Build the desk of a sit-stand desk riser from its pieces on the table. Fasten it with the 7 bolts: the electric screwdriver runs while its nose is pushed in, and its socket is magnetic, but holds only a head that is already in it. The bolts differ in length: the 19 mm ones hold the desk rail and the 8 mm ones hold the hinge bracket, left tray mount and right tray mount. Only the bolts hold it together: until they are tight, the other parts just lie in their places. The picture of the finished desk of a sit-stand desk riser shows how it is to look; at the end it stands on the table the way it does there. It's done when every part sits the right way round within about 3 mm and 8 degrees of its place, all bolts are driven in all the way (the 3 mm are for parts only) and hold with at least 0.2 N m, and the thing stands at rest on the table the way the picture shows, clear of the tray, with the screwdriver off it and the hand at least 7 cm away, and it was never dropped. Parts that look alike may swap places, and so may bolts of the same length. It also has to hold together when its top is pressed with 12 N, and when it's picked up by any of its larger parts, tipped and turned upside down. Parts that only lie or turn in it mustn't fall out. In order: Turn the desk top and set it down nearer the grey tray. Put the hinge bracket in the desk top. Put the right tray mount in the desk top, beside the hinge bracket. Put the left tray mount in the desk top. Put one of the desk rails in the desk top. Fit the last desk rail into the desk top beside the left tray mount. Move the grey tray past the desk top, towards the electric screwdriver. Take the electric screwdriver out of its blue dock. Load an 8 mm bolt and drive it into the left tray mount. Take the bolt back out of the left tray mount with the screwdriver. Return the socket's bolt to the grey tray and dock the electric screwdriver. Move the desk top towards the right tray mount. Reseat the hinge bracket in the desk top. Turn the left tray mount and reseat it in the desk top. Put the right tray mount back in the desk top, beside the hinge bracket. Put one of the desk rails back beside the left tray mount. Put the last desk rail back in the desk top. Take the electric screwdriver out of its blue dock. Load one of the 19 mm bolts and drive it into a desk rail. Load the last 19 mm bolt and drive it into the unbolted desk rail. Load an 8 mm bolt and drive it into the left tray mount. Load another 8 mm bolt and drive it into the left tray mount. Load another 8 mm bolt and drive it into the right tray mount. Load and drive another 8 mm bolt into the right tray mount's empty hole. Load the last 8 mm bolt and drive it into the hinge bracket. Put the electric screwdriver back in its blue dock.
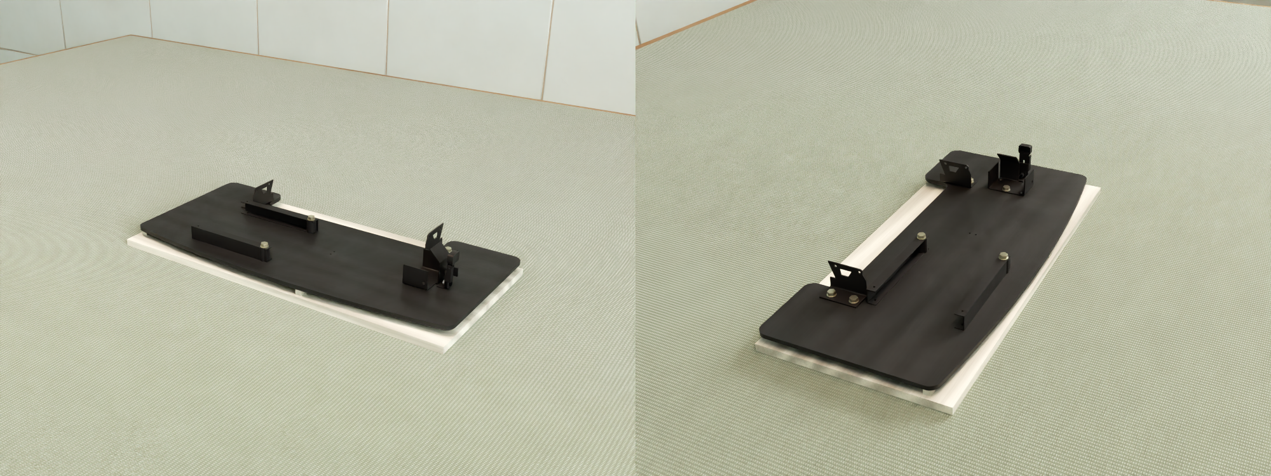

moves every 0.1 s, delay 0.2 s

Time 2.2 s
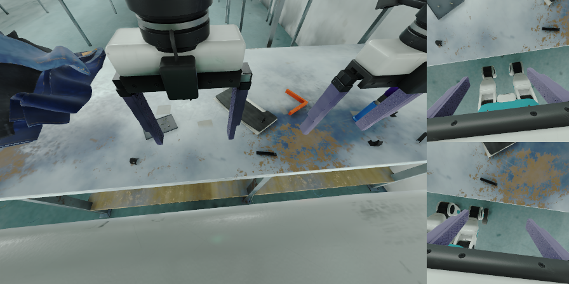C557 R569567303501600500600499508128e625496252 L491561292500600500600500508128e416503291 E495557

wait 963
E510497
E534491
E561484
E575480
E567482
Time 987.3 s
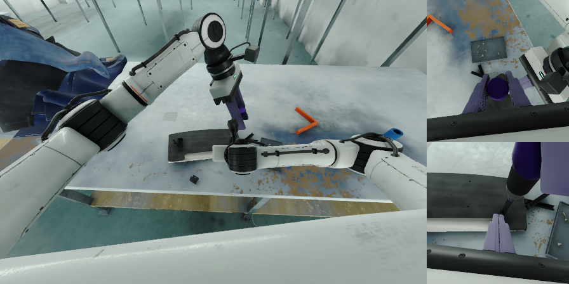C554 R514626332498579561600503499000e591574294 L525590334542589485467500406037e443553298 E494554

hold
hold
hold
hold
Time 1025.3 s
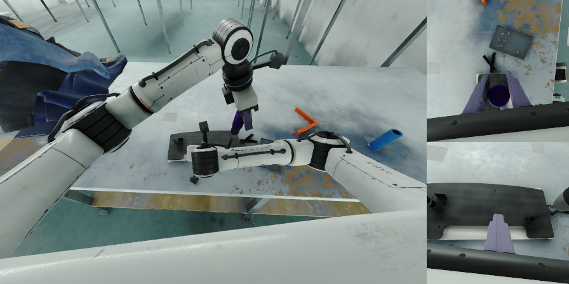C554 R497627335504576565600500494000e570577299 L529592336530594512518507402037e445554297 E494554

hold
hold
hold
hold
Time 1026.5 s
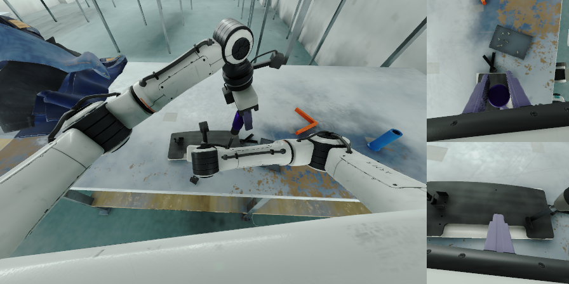C554 R497627335504576565600500494000e569577299 L529592336530595512518507402037e445553297 E494554

hold
hold
hold
hold
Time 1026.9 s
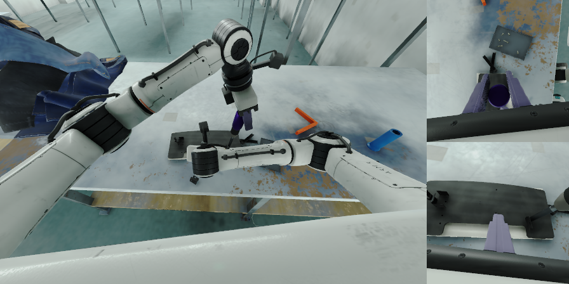C554 R497627335504576565600500494000e570577299 L529592336531594512518507402037e445554297 E494554

hold
hold
hold
hold
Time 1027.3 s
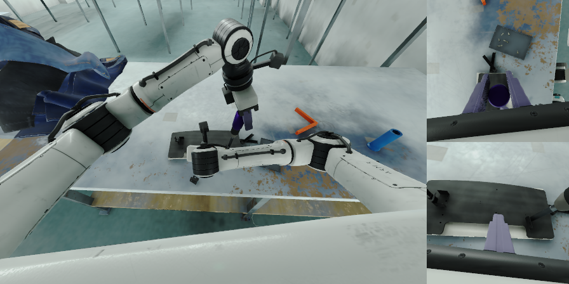C554 R497627335504576565600500494000e570577299 L529592336530594512518507402037e445553297 E494554

hold
hold
hold
hold
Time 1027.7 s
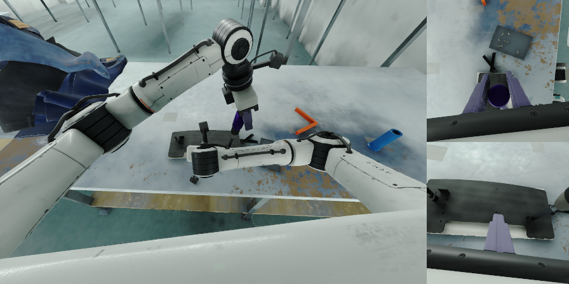C554 R497627335504576565600500494000e570577298 L529592336531594512518507402037e445554297 E494554

hold
hold
hold
hold
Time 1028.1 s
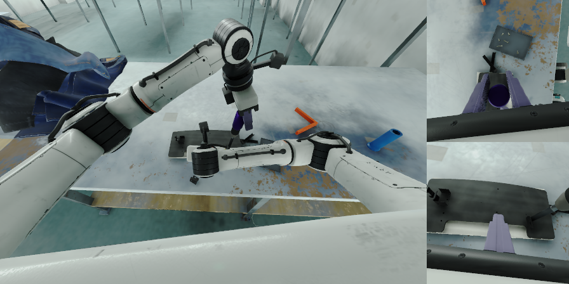C554 R497627335504576565600500494000e570577298 L529592336531594512518507402037e445553297 E494554

hold
hold
hold
hold
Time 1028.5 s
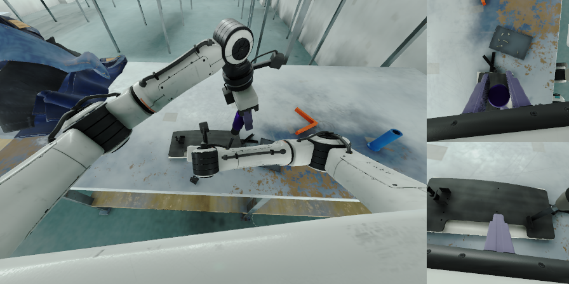C554 R497627335504576565600500494000e570577298 L529592336530594512518507402037e445553297 E494554

hold
hold
hold
hold
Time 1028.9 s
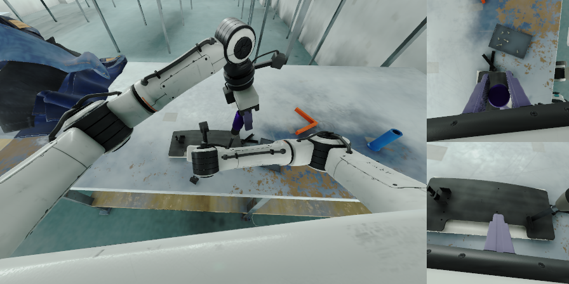C554 R497627335504576565600500494000e569577298 L529592336529595512518507402037e446553297 E494554

hold
hold
hold
hold
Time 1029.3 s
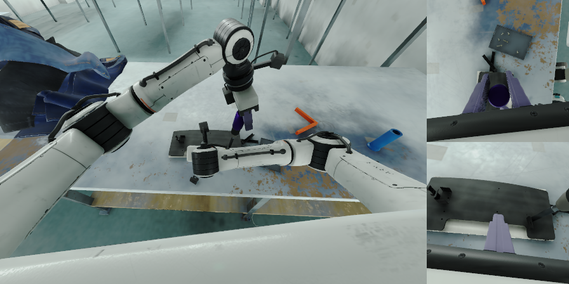C554 R497627335504576565600500494000e570577298 L529592336530595512518507402037e445553297 E494554

hold
hold
hold
hold
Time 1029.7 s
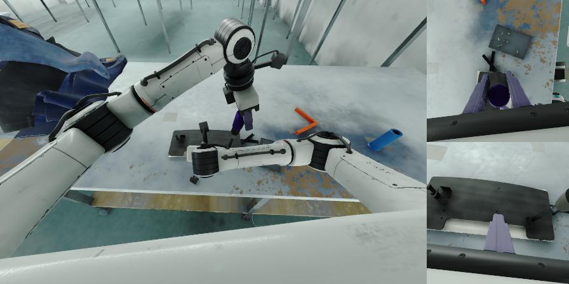C554 R497627335504576565600500494000e569577298 L529592336529595512518507402037e446553297 E494554

hold
hold
hold
hold
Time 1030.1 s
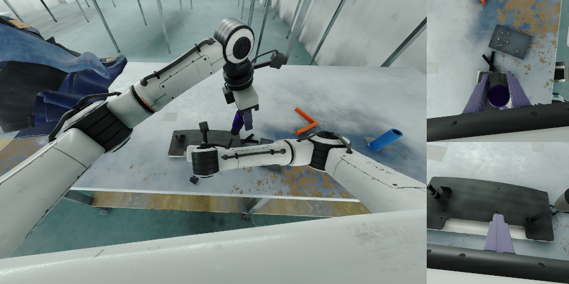C554 R497627335504576565600500494000e569577298 L529592336530595512518506402037e446553297 E494554

hold
hold
hold
hold
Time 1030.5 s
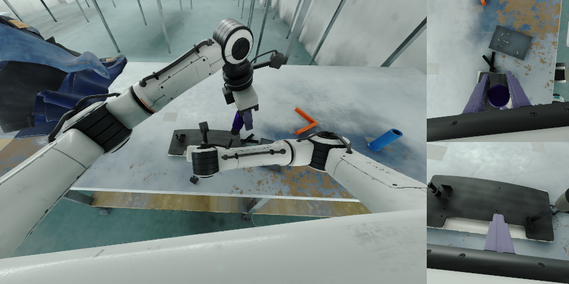C554 R497627335504576565600500494000e570577298 L529592336531594512518506402037e445553297 E494554

hold
hold
hold
hold
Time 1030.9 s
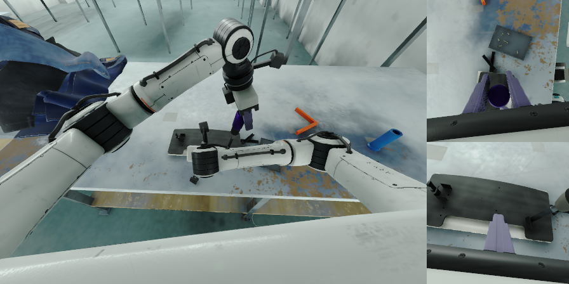C554 R497627335504576565600500494000e570577298 L529592336530595512518506402037e445553297 E494554

hold
hold
hold
hold
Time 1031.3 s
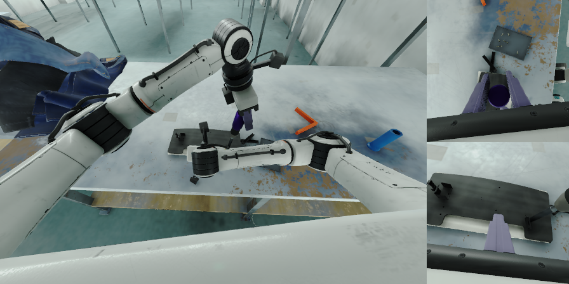C554 R497627335504576565600500494000e570577298 L529592336531594512518507402037e445554297 E494554

hold
hold
hold
hold
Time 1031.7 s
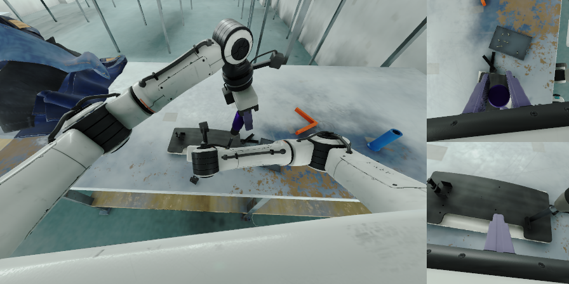C554 R497627335504576565600500494000e570577298 L529592336530595512518507402037e445554297 E494554

hold
hold
hold
hold
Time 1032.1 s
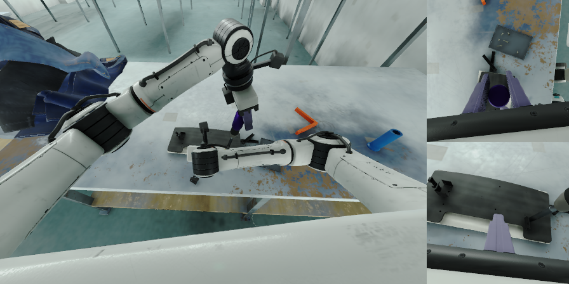C554 R497627335504576565600500494000e570577298 L529592336530595512518506402037e445553297 E494554

hold
hold
hold
hold
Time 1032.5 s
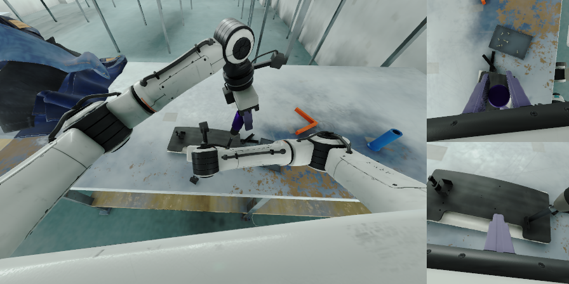C554 R497627335504576565600500494000e569577298 L529592336530595512518507402037e446553297 E494554

hold
hold
hold
hold
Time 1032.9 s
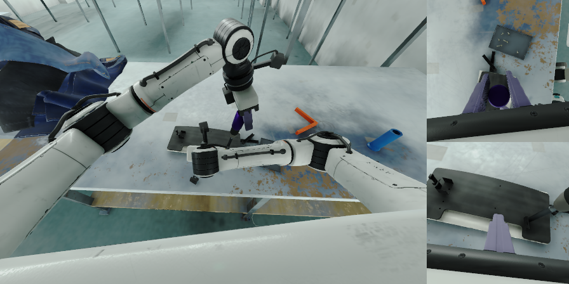C554 R497627335504576565600500494000e570577298 L529592336530595512518507402037e445553297 E494554

hold
hold
hold
hold
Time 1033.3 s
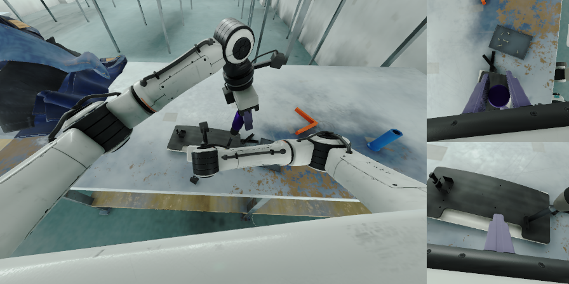C554 R497627335504576565600500494000e570577298 L529592336530595512518507402037e445553297 E494554

hold
hold
hold
hold
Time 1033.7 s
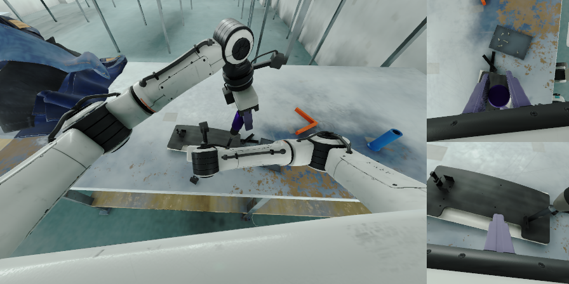C554 R497627335504576565600500494000e570577298 L529592336530595512518507402037e445553297 E494554

hold
hold
hold
hold
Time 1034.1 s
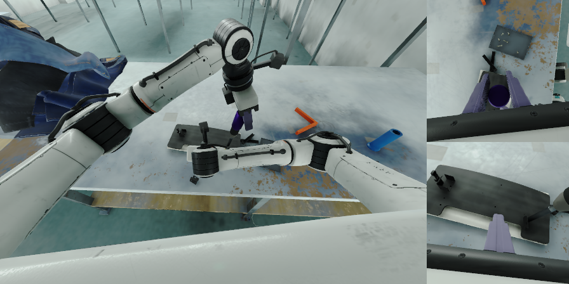C554 R497627335504576565600500494000e570577298 L529592336530595512518507402037e445553297 E494554

hold
hold
hold
hold
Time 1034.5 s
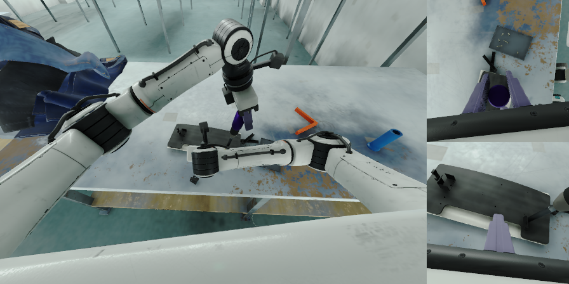C554 R497627335504576565600500494000e570577298 L529592336530595512518507402037e445554297 E494554

hold
hold
hold
hold
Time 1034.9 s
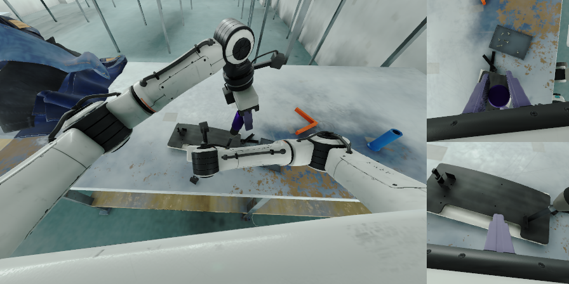C554 R497627335504576565600500494000e569577298 L529592336530595512518507402037e445553297 E494554

hold
hold
hold
hold
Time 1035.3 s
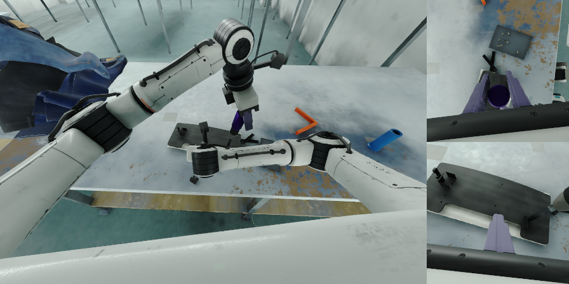C554 R497627335504576565600500494000e569577298 L529592336530595512518507402037e445553297 E494554

hold
hold
hold
hold
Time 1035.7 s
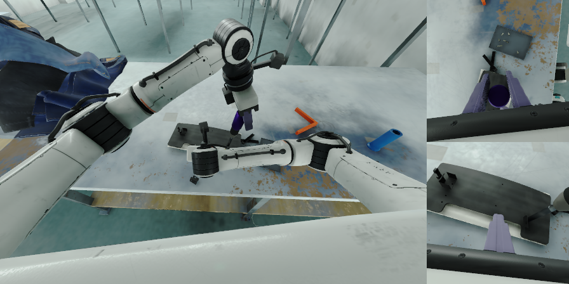C554 R497627335504576565600500494000e570577298 L529592336530594512518507402037e445553297 E494554

hold
hold
hold
hold
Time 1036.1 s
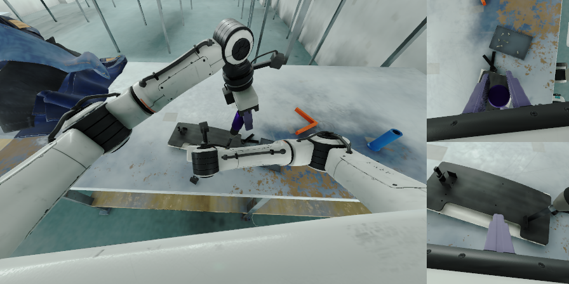C554 R497627335504576565600500494000e570577298 L529592336530594513518507402037e445553297 E494554

hold
hold
hold
hold
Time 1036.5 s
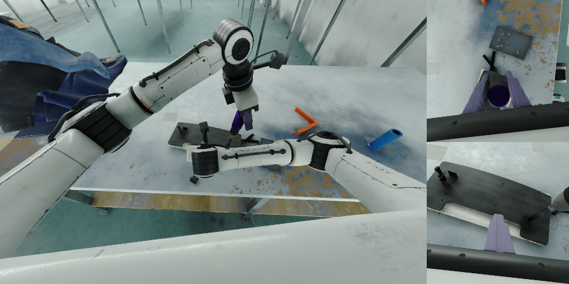C554 R497627335504576565600500494000e570577298 L529592336531594513518507402037e445554297 E494554

hold
hold
R500501500 L499501501
R500502500 L497500501499500500500
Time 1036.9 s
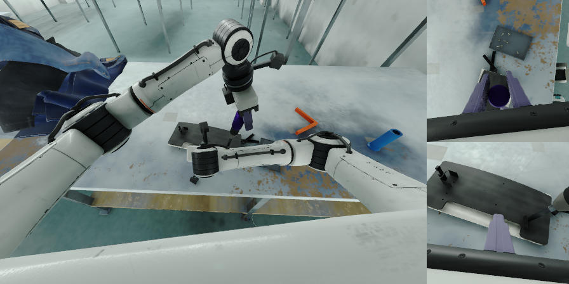C554 R497627335504576565600500494000e570577298 L529592336531594513518507402037e445554297 E494554

R500504500 L495500501498500499500
R500504500 L493499502498500498500
R501503500 L492498502498500497500
L490498502498499495500
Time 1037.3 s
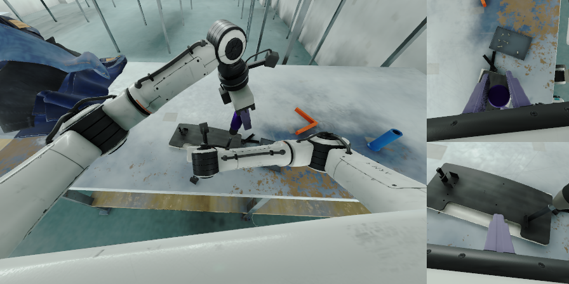C554 R497628335504576565600500494000e570578298 L528592337534593511518505402037e443555297 E494554

R500501500 L490498502498499496500
L492498502498500497500
L495499502498500498500
hold
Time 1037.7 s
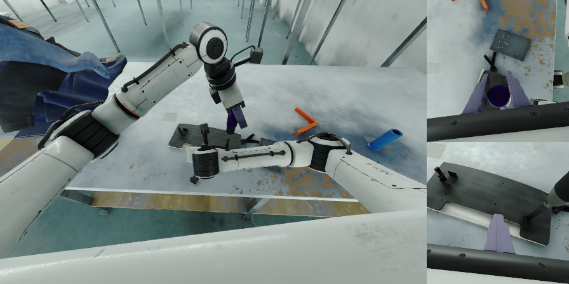C554 R497629335504576565600500494000e570578298 L524591338542590509519501402037e437558296 E494554

hold
L500501500
hold
hold
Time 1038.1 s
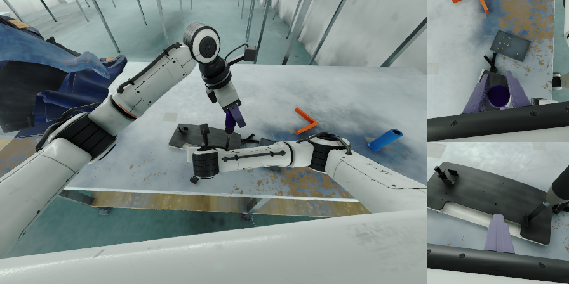C554 R497629335504576565600500494000e570578298 L523590338544589509519500402037e435559296 E494554

L500502500500500502514
L500502500500500502508
hold
hold
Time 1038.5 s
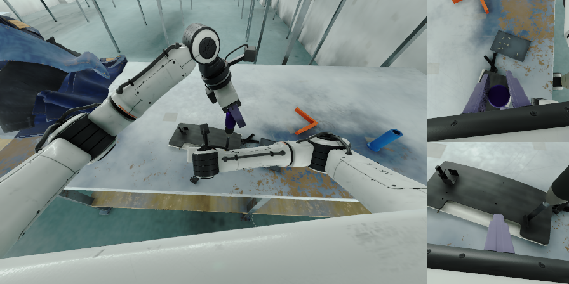C554 R497629335504576565600500494000e570578298 L523590338544589509519500402037e435559296 E494554

hold
L498501499
L497503498500500499500
L495505498500500498500
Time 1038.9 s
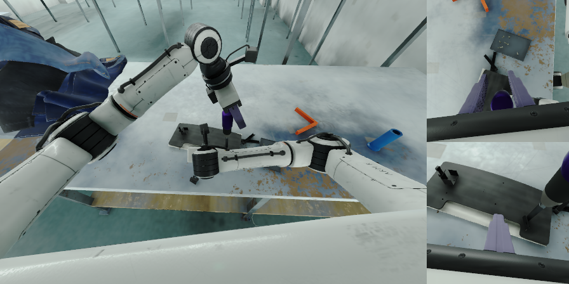C554 R497629335504576565600500494000e570578298 L523591338543590509519500402045e435559296 E494554

L494506499500500497500
L494506498500500497500
L494506498500500498500
L496504499500501498500
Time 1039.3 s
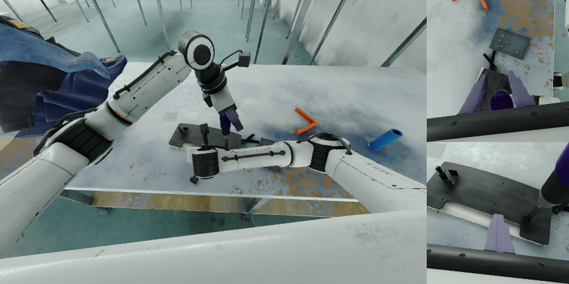C554 R497629335504576565600500494000e570578298 L521593337546589509519500402045e432562295 E494554

L496504500
L498502500500500499500
hold
hold
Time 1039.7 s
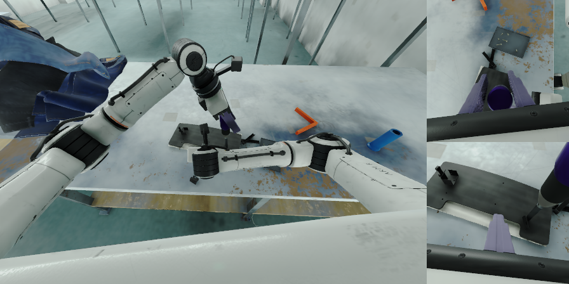C554 R497629335504576565600500494000e570578298 L519595337548587509519499402045e429564293 E494554

L500500500500500500460
L500500500500500500460
L500500500500500500460
L500500500500500500463
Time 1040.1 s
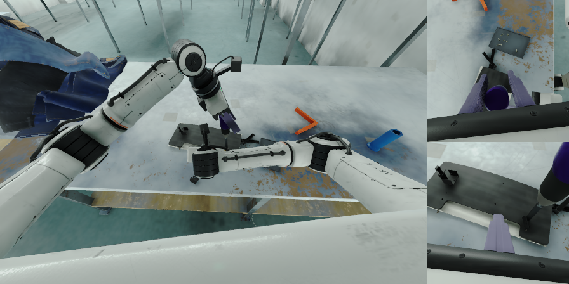C554 R497629335504576565600500494000e570578298 L519595337548587509519499402045e429565293 E494554

hold
hold
hold
hold
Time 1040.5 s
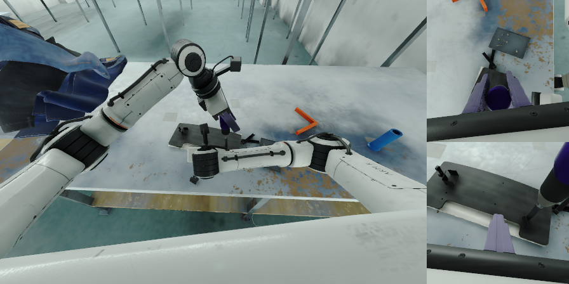C554 R497629335504576565600500494000e570578298 L519595337549587509519499402037e428565293 E494554

hold
hold
hold
hold
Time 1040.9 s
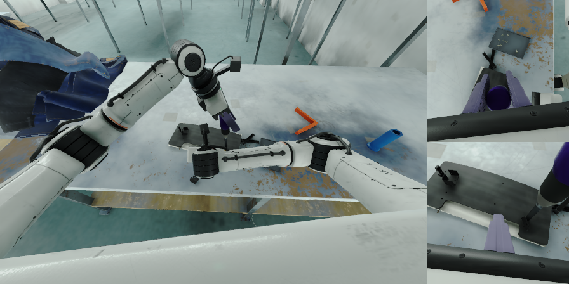C554 R497629335504576565600500494000e570578298 L519595337549587509519499402037e428565293 E494554

hold
hold
hold
hold
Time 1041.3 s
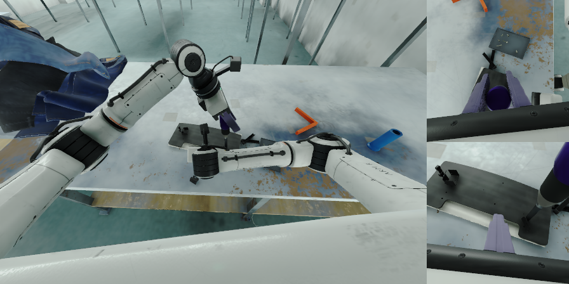C554 R497629335504576565600500494000e570578298 L519595337549587509519499402037e428565293 E494554

hold
hold
hold
hold
